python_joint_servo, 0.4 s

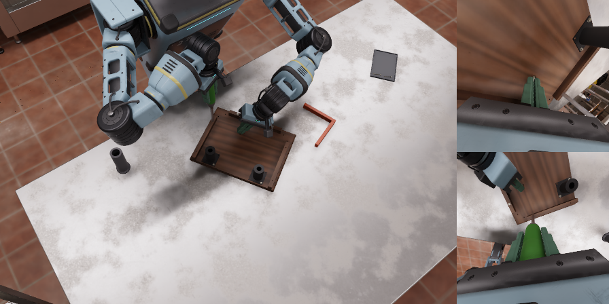R joints 116 35 -73 138 -85 101 -101, 332 -113 946, 5 3 -100, 40 -92 -1, 33. L joints 90 16 -73 94 -96 81 36, 423 -47 790, -28 -40 -88, -51 -71 48, 2. Torso joints 365. Base. Camera 986 -524 1961, -39 29 -88, 59 81 1
right.servo_j([2.026, 0.606, -1.281, 2.401, -1.490, 1.759, -1.761])
right.gripper.move(0.033)
left.servo_j([1.567, 0.279, -1.274, 1.642, -1.669, 1.419, 0.630])
left.gripper.move(0.002)
torso.move(0.365)
base.move(0.000, 0.000, 0.000)

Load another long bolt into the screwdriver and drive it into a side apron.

right.servo_j([2.027, 0.609, -1.277, 2.399, -1.489, 1.755, -1.765])
right.gripper.move(0.000)
left.servo_j([1.555, 0.275, -1.288, 1.628, -1.685, 1.409, 0.622])
left.gripper.move(0.000)
